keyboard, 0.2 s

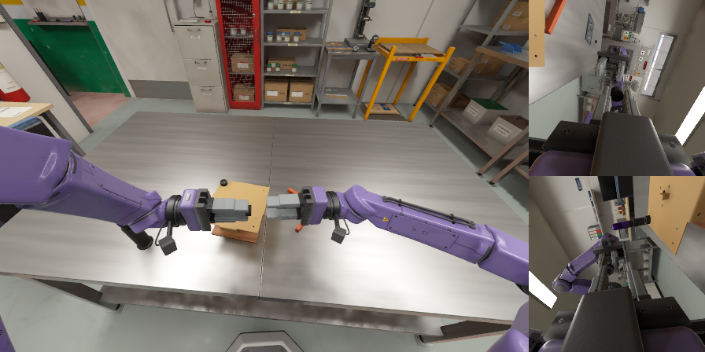R 17 380 271, -100 0 -5, 0 100 0, 36. L -48 356 247, 100 5 4, 5 -100 0, 23. Base. Head -3 45. Camera 587, 0 71 71, 100 0 0

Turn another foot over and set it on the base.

L> d5 f12 w10 x23
